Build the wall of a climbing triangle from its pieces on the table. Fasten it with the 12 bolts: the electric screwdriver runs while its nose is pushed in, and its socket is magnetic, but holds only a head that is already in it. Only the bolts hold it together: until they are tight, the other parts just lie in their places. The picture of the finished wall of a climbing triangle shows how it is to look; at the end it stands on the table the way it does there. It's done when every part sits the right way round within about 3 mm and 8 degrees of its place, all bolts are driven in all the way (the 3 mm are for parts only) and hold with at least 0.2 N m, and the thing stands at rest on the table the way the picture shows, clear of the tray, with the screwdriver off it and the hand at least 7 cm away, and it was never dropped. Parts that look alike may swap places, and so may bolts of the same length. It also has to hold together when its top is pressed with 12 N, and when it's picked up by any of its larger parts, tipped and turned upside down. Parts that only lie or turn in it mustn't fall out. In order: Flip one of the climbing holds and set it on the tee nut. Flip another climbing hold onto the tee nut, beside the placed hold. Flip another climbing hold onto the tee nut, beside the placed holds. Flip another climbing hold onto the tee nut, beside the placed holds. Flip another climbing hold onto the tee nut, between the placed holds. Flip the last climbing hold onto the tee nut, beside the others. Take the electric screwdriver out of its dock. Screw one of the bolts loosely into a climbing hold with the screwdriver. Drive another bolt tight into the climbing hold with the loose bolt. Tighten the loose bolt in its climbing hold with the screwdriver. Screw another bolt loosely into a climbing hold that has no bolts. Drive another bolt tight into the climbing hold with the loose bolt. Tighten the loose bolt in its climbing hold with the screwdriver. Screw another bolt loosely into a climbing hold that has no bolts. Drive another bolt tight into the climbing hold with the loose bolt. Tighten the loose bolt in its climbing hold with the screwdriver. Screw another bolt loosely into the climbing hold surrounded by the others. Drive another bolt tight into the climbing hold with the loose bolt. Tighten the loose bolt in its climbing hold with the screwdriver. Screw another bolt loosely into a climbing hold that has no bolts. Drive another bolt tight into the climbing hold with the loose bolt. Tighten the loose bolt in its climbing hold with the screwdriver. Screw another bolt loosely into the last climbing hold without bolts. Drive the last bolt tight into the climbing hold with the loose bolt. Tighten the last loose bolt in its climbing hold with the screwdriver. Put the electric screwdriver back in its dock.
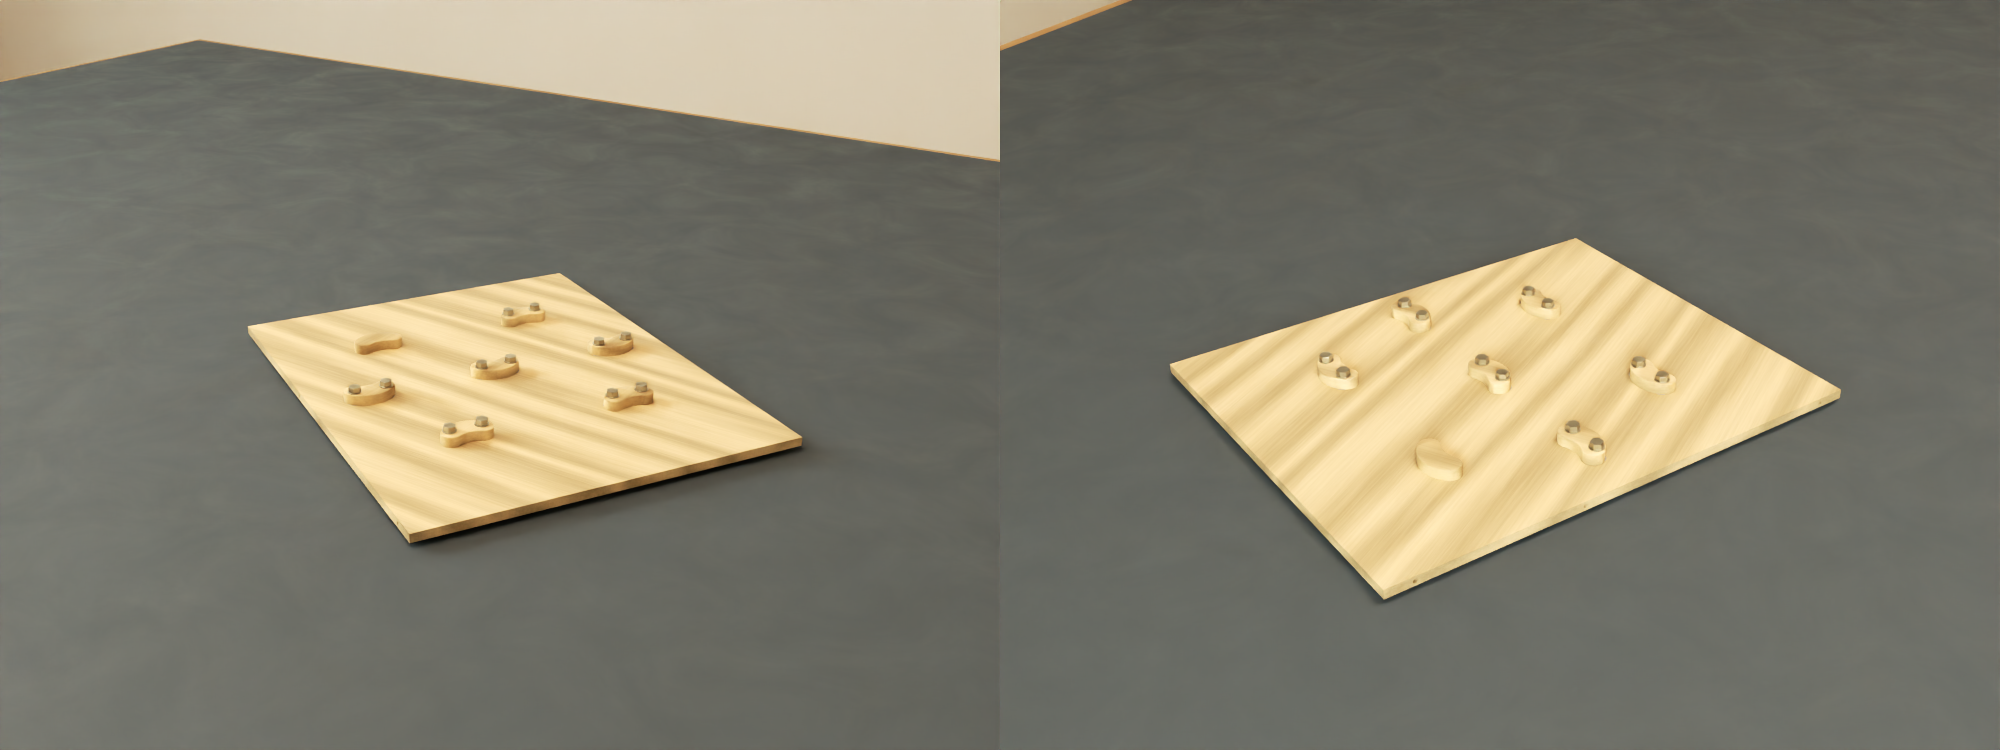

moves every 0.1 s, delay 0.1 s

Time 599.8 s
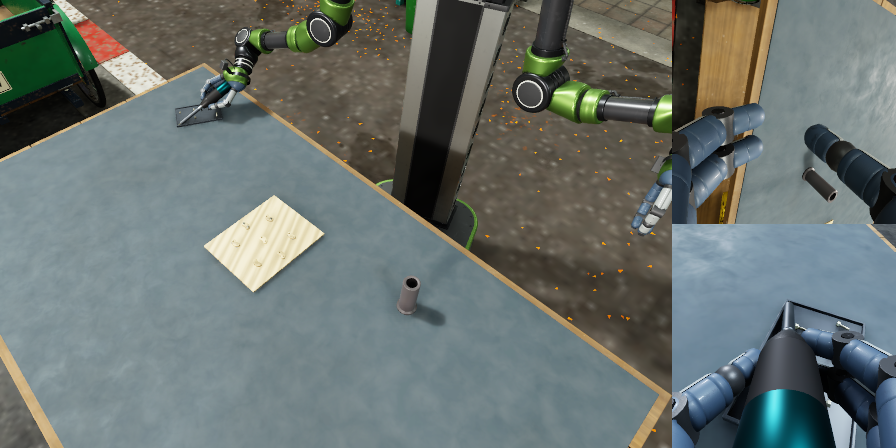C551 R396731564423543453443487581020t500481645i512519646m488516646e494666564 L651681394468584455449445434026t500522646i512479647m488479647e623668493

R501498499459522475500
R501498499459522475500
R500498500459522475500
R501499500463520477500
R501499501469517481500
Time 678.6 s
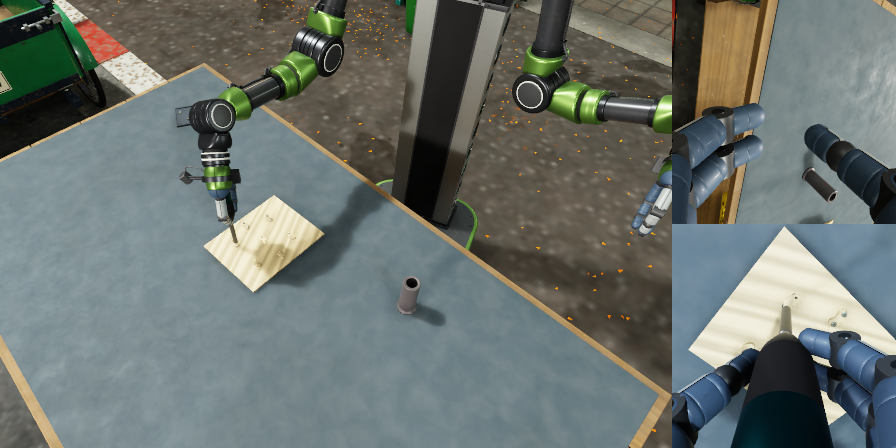C551 R434710429500600498494502600021t500479645i512517646m488516646e488657515 L651682394468584455449445434026t500522646i512479647m488479647e623668493

R501501501
hold
R500500502
hold
hold
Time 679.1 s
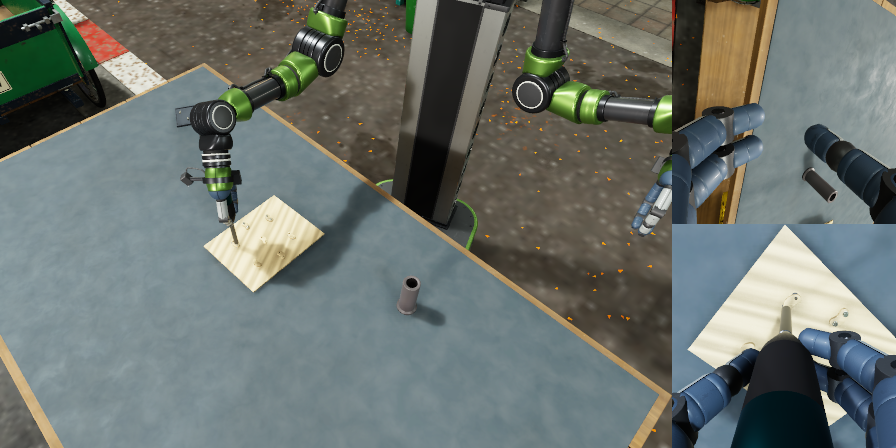C551 R434711429500600498494502600021t500479645i512517646m488516646e488658515 L651682394468584455449445434026t500522646i512479647m488479647e623668493

hold
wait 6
R499500500
R499501499
R500501499
R501499500
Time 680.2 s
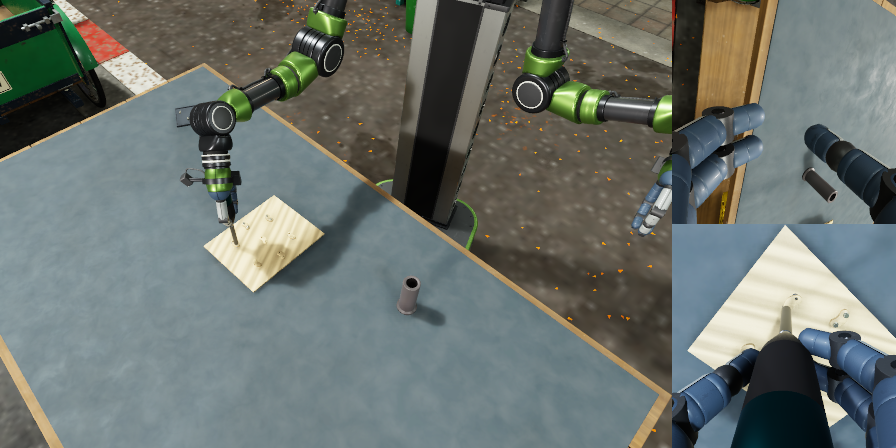C551 R434711428500600499494501600021t500479645i512517646m488516646e488657515 L651682394468584455449445434026t500522646i512479647m488479647e623668493

R501499502
R500498503
R499499502
hold
R500499500
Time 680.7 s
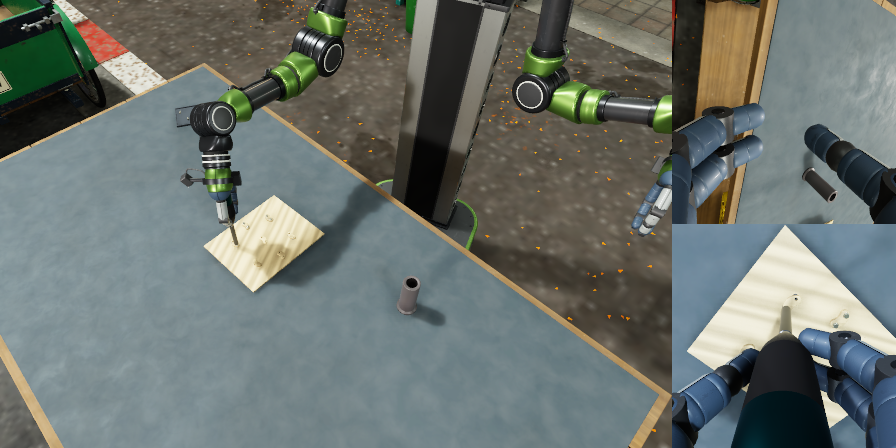C551 R434712428500600498494502600021t500479645i512517646m488516646e488657515 L651682394468584455449445434026t500522646i512479647m488479647e623668493

R501498500
R501498502
R499498504
R498499503
R498498501
R500498499
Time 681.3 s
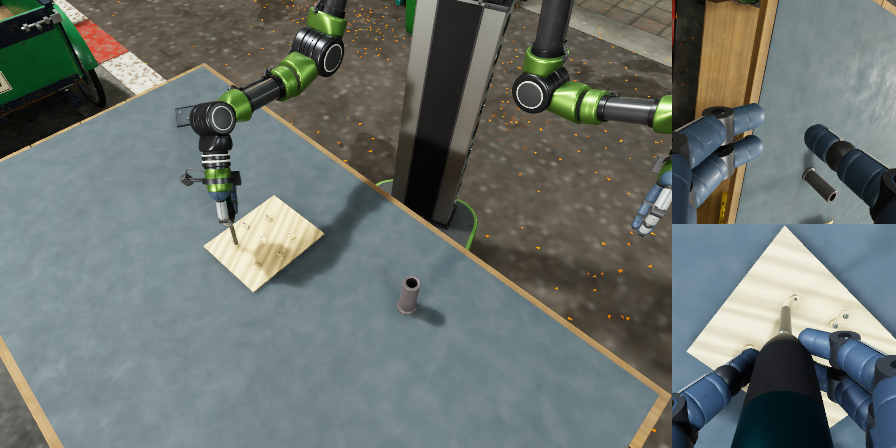C551 R434712429500600498494502600021t500479645i512517646m488516646e488658515 L651682394468584455449445434026t500522646i512479647m488479647e623668493

R502498499
R503499501
R502499503
R501499503
R500499501
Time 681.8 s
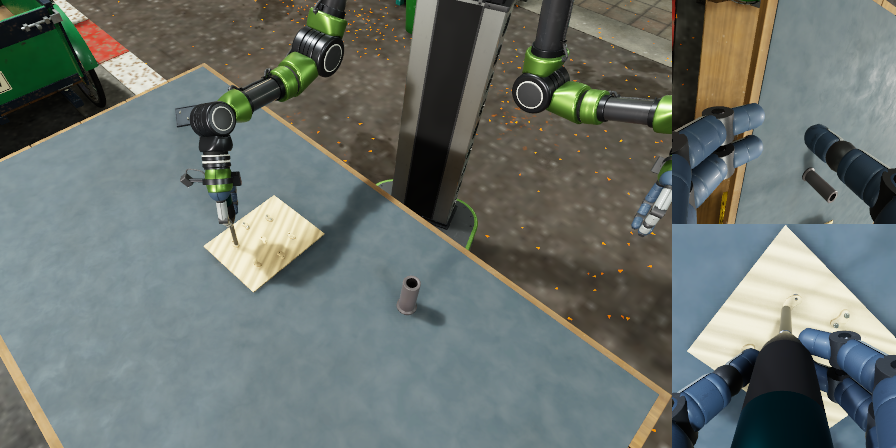C551 R434712428499600498494502600021t500479645i512517646m488516646e488658515 L651682394468584455449445434026t500522646i512479647m488479647e623668493

hold
hold
hold
hold
hold
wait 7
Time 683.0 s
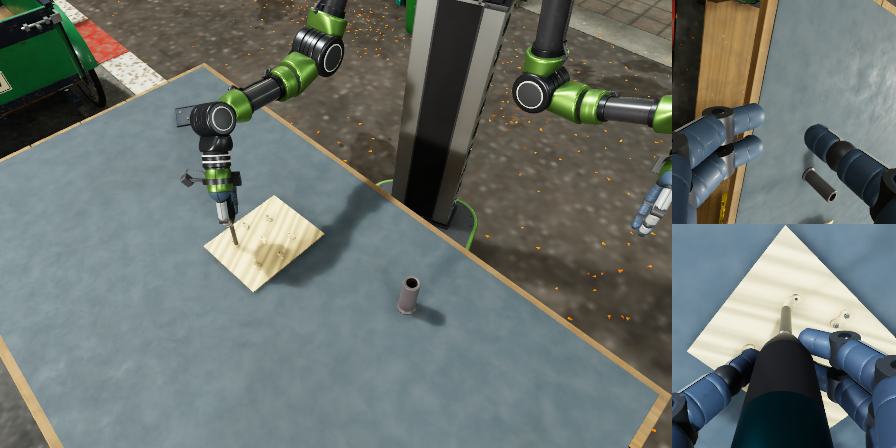C551 R434712428499600498494502600021t500479645i512517646m488516646e488657515 L651682394468584455449445434026t500522646i512479647m488479647e623668493

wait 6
R500500501
R500502502
R500503502
R500505502
R500506501
hold
R500504502501500500500
R501504502
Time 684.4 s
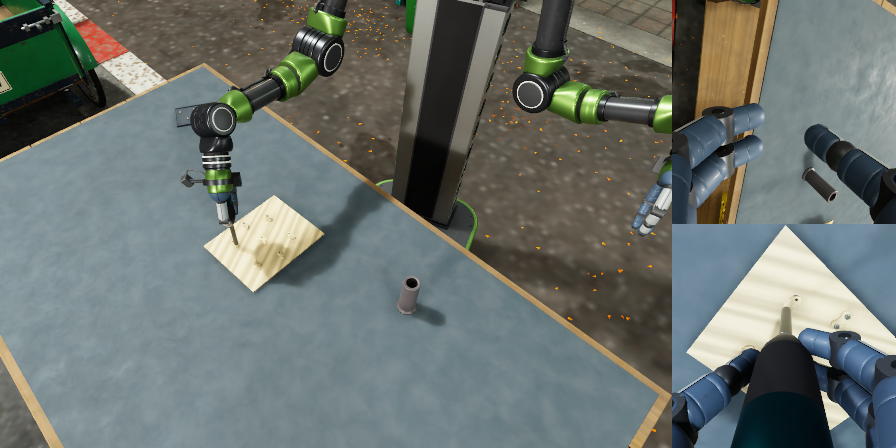C551 R434712428499600498494502600021t500479645i512517646m488516646e487657515 L651682394468584455449445434026t500522646i512479647m488479647e623668493

hold
Ri500481492
R500504502
hold
R500504502
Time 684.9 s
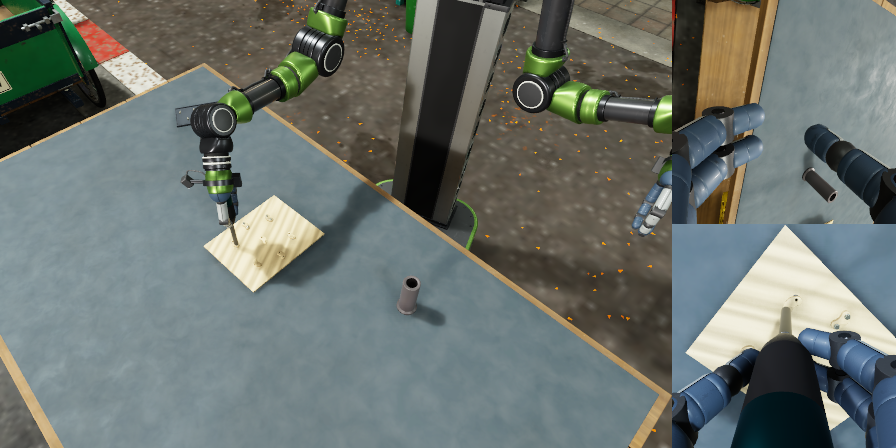C551 R434713428499600499494501600021t500479645i512517646m488516646e487657515 L651682394468584455449445434026t500522646i512479647m488479647e623668493

hold
hold
R501504502
hold
hold
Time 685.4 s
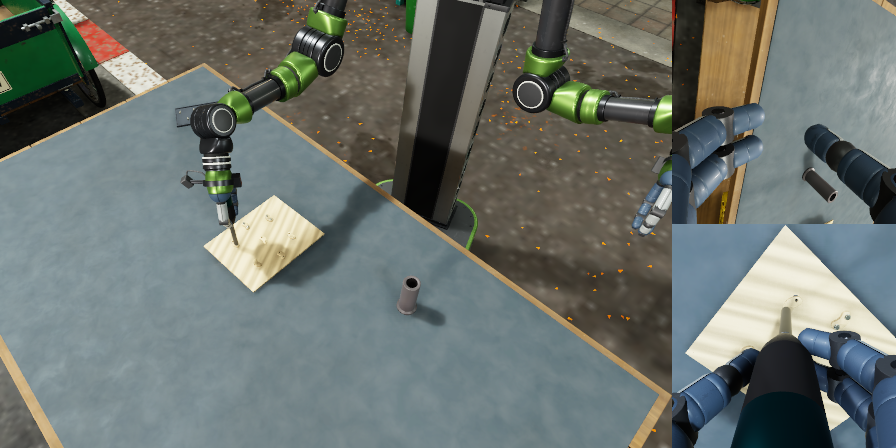C551 R434713428499600499494501600021t500479645i512517646m488516646e487657515 L651682394468584455449445434026t500522646i512479647m488479647e623668493

hold
hold
R500502502
R500500502
hold
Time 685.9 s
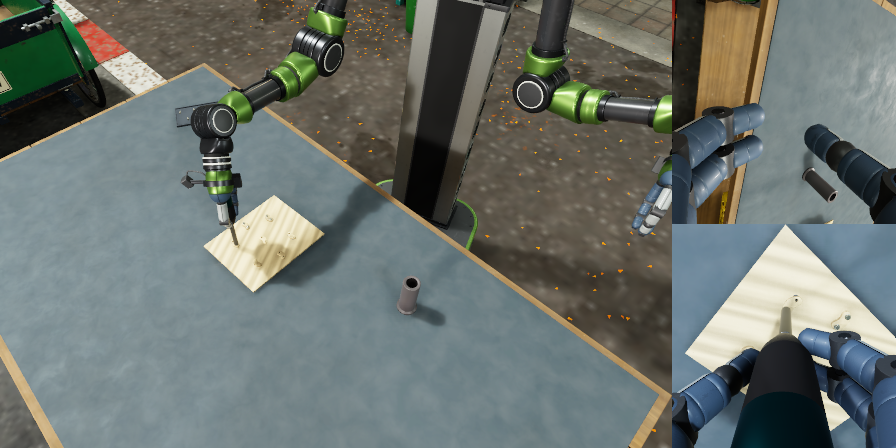C551 R434713428499600499494501600021t500479645i512517646m488516646e487657515 L651682394468584455449445434026t500522646i512479647m488479647e623668493

R500500502
hold
hold
hold
hold
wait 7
